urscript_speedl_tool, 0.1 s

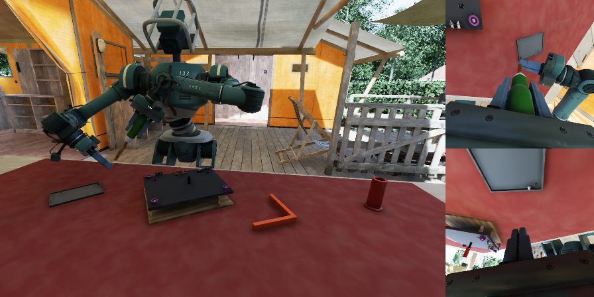R -419 293 706, 60 78 18, -60 29 75, 2. L -317 165 727, -57 81 -13, -79 -59 -20, 34. Base. Camera 370, 1 30 95, 100 -2 0

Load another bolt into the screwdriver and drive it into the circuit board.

speedl(in_tool([-0.020, 0.012, 0.000, 0.13, -0.23, 1.18]), a=5) # right
rq_move(255) # right
speedl(in_tool([0.000, 0.000, 0.000, 0.00, 0.00, 0.00]), a=5) # left
rq_move(255) # left
set_base([0.000, 0.000, 0.00])
